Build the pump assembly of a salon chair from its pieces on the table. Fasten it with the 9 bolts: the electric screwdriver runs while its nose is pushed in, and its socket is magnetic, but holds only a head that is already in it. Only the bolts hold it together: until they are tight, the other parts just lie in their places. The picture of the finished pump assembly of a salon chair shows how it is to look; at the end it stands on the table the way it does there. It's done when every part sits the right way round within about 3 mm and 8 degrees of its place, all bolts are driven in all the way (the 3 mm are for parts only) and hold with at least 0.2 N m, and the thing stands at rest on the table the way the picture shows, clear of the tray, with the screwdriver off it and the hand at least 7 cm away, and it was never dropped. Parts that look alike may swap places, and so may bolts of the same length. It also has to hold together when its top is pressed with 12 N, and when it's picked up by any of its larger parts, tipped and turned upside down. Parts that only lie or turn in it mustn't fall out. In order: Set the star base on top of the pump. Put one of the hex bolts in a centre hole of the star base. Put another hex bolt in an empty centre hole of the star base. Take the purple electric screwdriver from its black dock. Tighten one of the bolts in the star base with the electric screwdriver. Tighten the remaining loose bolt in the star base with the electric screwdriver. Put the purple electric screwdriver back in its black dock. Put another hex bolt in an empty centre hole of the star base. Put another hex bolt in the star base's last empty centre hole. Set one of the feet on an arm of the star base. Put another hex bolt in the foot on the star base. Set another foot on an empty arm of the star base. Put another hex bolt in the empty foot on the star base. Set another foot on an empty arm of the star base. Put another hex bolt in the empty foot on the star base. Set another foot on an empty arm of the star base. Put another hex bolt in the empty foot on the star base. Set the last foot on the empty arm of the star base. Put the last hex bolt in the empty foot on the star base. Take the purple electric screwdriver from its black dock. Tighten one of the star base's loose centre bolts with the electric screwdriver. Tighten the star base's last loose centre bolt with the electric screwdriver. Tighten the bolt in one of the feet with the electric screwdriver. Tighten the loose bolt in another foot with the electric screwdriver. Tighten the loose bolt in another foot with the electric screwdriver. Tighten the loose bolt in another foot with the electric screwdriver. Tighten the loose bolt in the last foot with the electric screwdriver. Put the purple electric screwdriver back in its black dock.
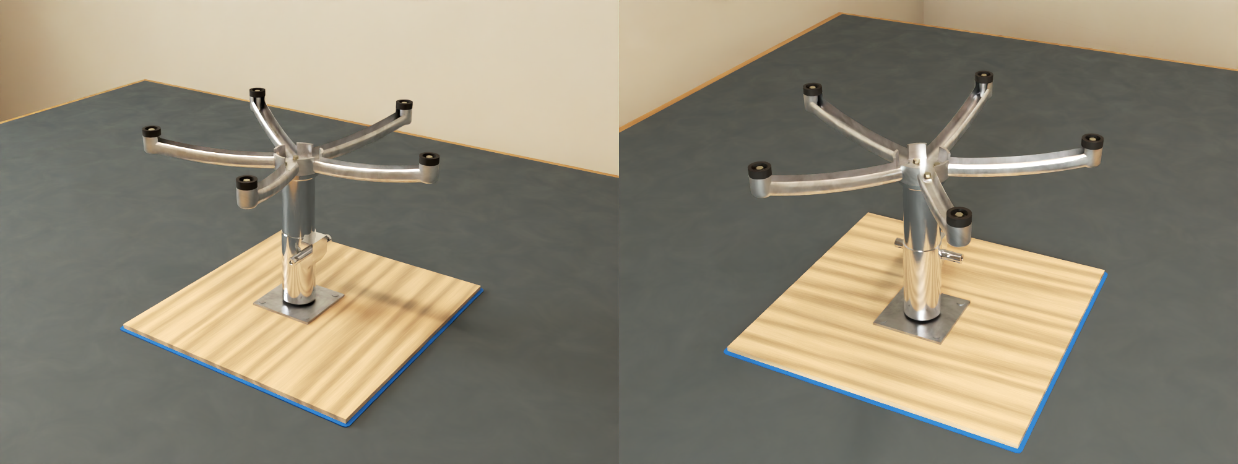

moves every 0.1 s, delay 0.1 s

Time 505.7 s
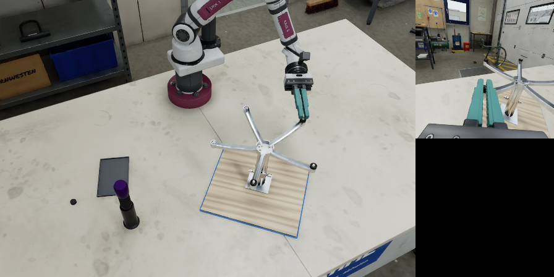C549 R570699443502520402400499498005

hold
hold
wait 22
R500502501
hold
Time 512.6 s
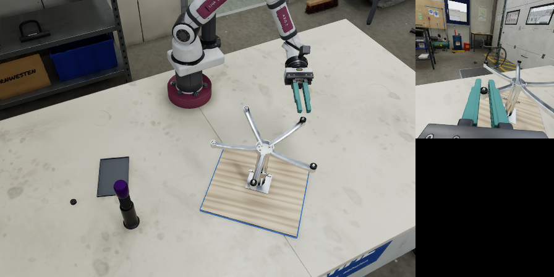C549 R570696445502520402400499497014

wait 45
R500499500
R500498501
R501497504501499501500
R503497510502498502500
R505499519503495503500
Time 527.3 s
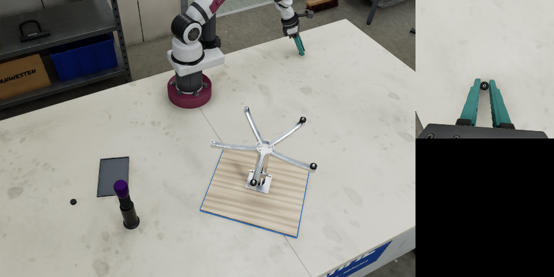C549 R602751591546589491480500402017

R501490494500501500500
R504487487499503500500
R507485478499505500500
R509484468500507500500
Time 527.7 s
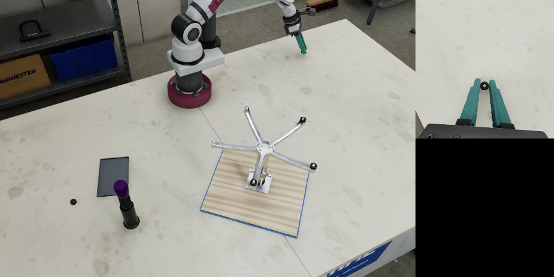C549 R603746587545588489477500403017

R511484460500509500500
R512485455499510500500
R511486452499511500500
R509485452499511500500
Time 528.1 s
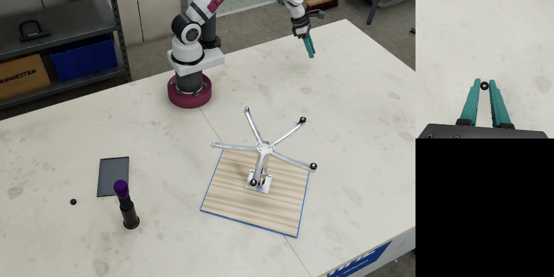C549 R608740570544589484465500406017

R506484451499510500500
R504483451499510500500
R502483452499511500500
R500484453499511500500
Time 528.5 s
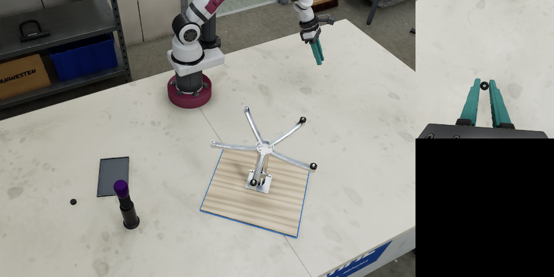C549 R610733549541589478452500412017

R498485452499511500500
R496485451499511500500
R494483450499511500500
R491483450499511500500
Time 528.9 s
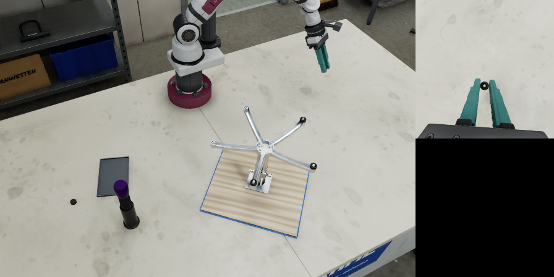C549 R609726529537589472439500421017

R489483450499511500500
R487483451499511500500
R486483453499512500500
R484484454499512501500
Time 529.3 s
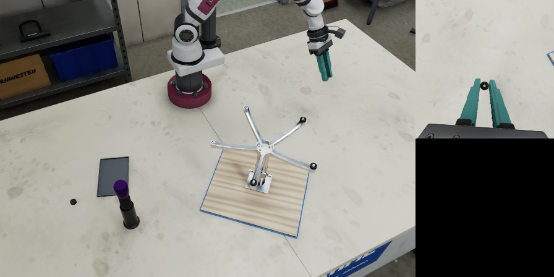C549 R605719508532588467427501432017

R481484454499512501500
R479483455499511500500
R478483457499511500500
R477484459499512501500
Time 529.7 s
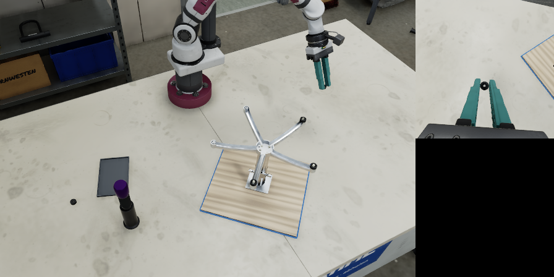C549 R597712489527589462417501444017

R475483459499512501500
R473482460499512501500
R471483461499512501500
R470483462499512501500
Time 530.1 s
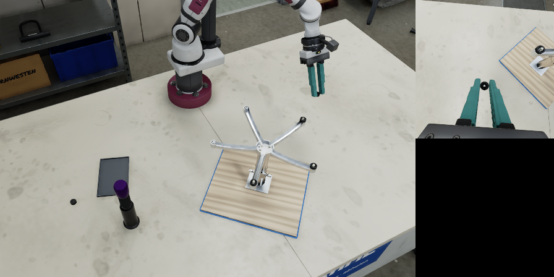C549 R586705472519589458409501459017

R468482463499512501500
R466482464499512501500
R465483465499512501500
R463485466499512501500
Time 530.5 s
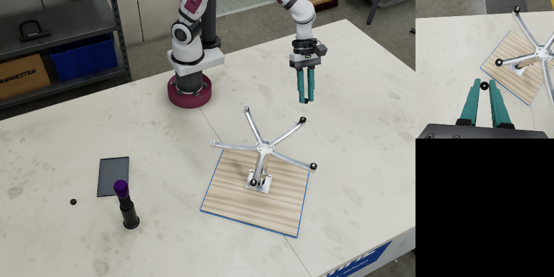C549 R572697456512589456403500475017

R461489468499513501500
R460494471499513501500
R458498473499513501500
R456501474499513501500
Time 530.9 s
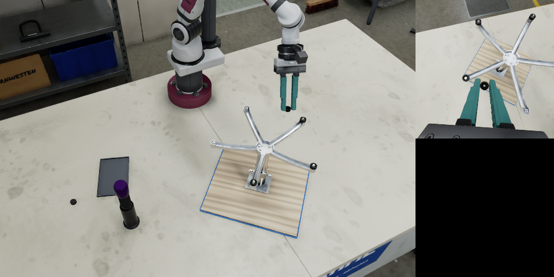C549 R555694443504589454400500493017

R454502476499513501500
R452502479499514501500
R451501481499514501500
R451501484500514501500
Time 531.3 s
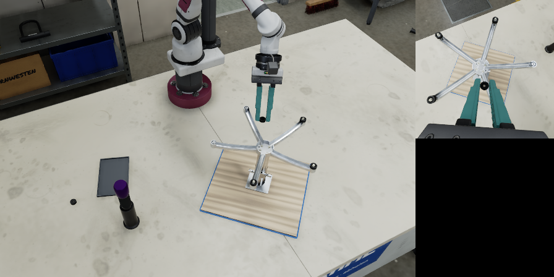C549 R536694434495589454401501512017

R450501487500514501500
R453502490499513501500
R457504491499512502500
R465506492500510502500
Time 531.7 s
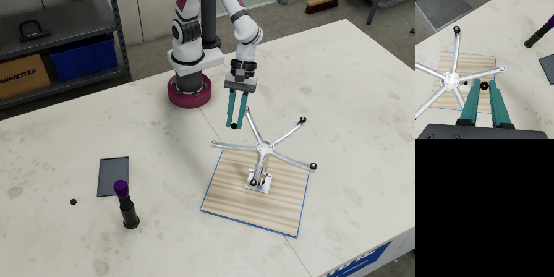C549 R516695428487588455405501530017

R474508492500507501500
R484508493500504501500
R492507495
R497504497
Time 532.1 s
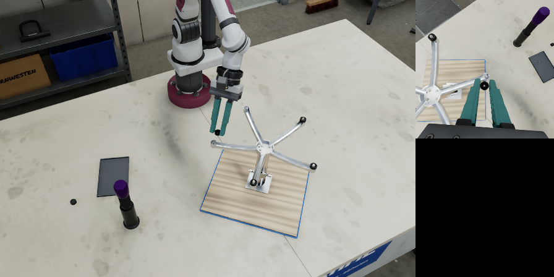C549 R506698425482589457408499539017

hold
R500501500
hold
hold
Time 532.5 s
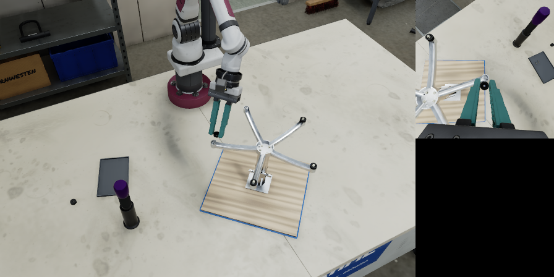C549 R506699425481588457408499539017

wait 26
R500500499
R499501497
R498502496
R497502495
R496502494
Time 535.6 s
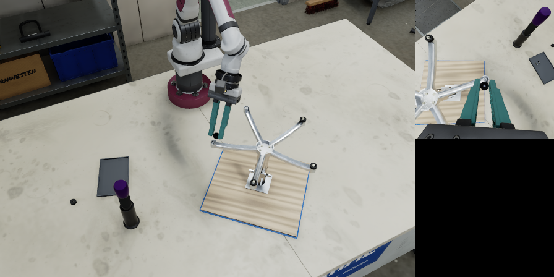C549 R505700424481588457408499538017

R496502493499500500500
R498503494
R499503496
R499503498
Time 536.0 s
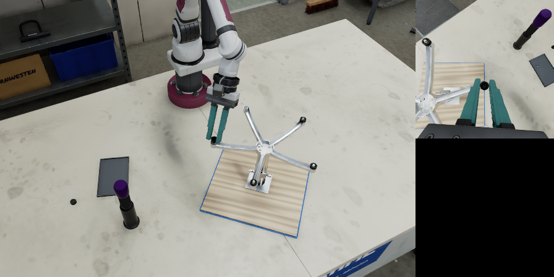C549 R504701421481588457408500538017

hold
R500502500
R500501500
hold
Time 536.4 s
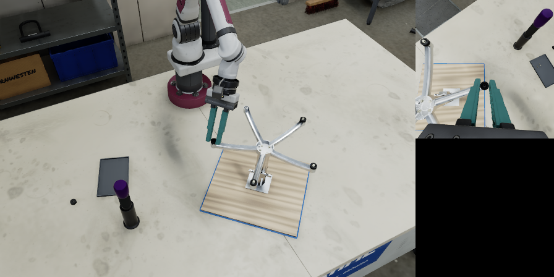C549 R504702421481588456408500539017

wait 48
R499501500500500500515
R499501500500500500510
R500500500
hold
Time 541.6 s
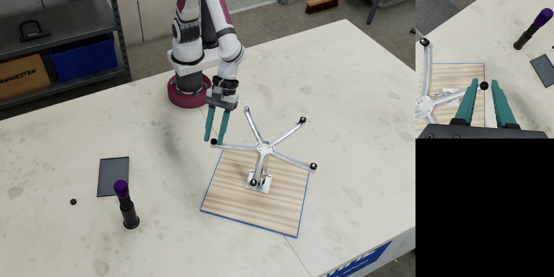C549 R503702421481588456408500538027

R500500500
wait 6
R500499500
R500497501
R500493501
R499489501501501500500
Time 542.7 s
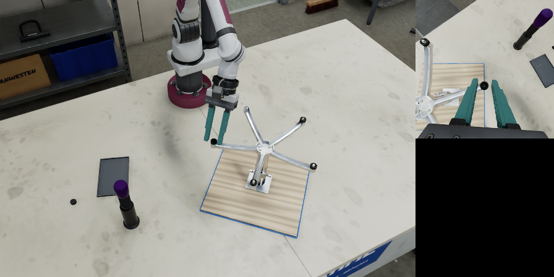C549 R503701421481588456408500538027

R493487500502504499500
R485489498503508498500
R476497495504511498500
R467506492506515497500
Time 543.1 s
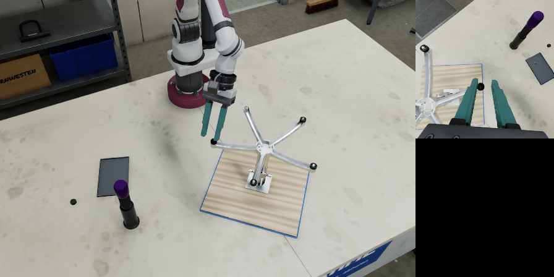C549 R500697421481589460410500544027

R462516491506518496500
R461524492506518496496
R461529494506518496500
R460531495505518495500
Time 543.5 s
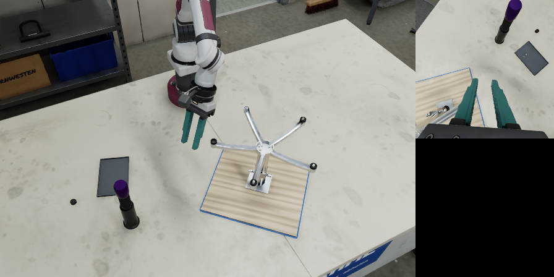C549 R485703417478594473423500564027

R459531497504518495500
R459529498504518495500
R459529499504518495500
R460530500503518494500
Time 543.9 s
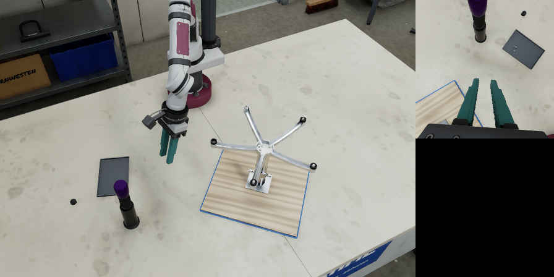C549 R468715415481597486442500582023

R461531503503517494500
R461532505503517494500
R461532506502518494500
R461530508501518494500
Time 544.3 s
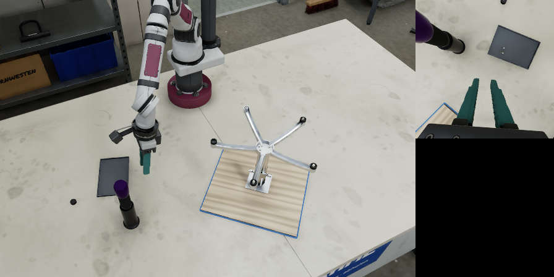C549 R451728416489599496465500594023

R464528508501516494500
R469528508501514495500
R477525507500510496500
R485521505500507498500
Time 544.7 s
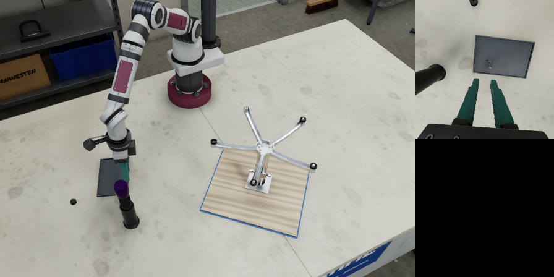C549 R436741420498600500488500599023

R492515503500504499500
R497510500
R499505499
R500502499
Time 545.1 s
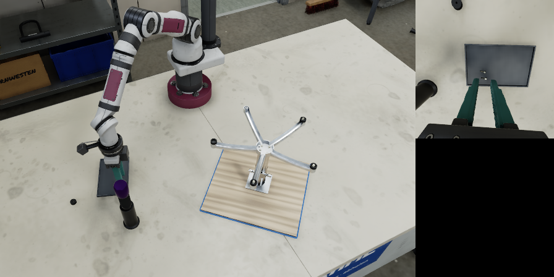C549 R432748421501600500495500600023

R500501500
R500501500
hold
hold
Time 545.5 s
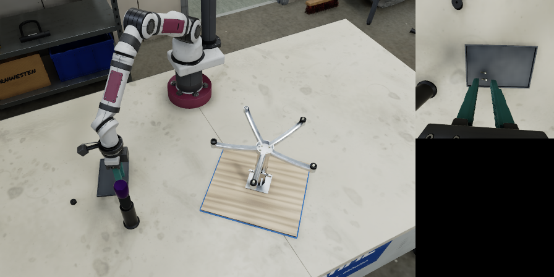C549 R432748421500600500495500600023

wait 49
R500501499
R500503499500500500496
R500505500500499500500
R500506500500498500500
